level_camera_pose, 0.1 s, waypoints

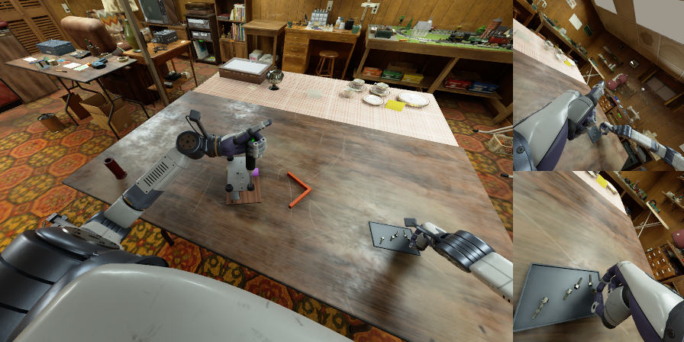R 541 630 216, -1 100 0, 67 0 74, 0, tips 17 39 106, 19 55 107, 7 45 63, -11 43 56, -22 42 51. L 35 330 351, 80 5 -60, -61 3 -80, 0, tips 65 -95 79, 22 -35 63, 5 -32 65, -11 -31 64, -28 -42 73. Base. Head 22 49. Camera 650, 0 76 65, 100 0 0
R635658304499600500567500574000t500500500i500500500m500500500r500500500l500500500 L509583338580505440439503420000t500500500i500500500m500500500r500500500l500500500 B500500500 E500500

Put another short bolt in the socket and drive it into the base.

R635656304500600500567500574000t503517489i503484489m500499501r500500501l501499501 L509583338580503440440503420000t499499500i500497496m500496493r499497495l500499499 E499500
